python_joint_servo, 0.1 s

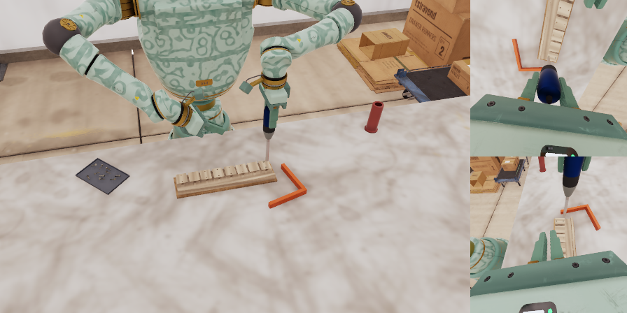R joints 108 30 -130 102 -16 26 -109, 443 -2 937, -10 79 -60, 98 19 10, 8. L joints 99 34 -93 100 125 -107 11, 486 140 984, 0 0 -100, -100 -1 0, 37. Torso joints 318. Base. Camera 1365 -165 1711, -71 16 -69, 22 98 0
right.servo_j([1.883, 0.518, -2.262, 1.788, -0.287, 0.451, -1.899])
right.gripper.move(0.008)
left.servo_j([1.730, 0.594, -1.615, 1.751, 2.177, -1.863, 0.183])
left.gripper.move(0.037)
torso.move(0.318)
base.move(0.000, 0.000, 0.000)

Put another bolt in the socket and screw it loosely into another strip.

right.servo_j([2.022, 0.602, -2.312, 1.874, -0.380, 0.575, -1.952])
right.gripper.move(0.009)
left.servo_j([1.732, 0.595, -1.614, 1.752, 2.179, -1.864, 0.184])
left.gripper.move(0.027)
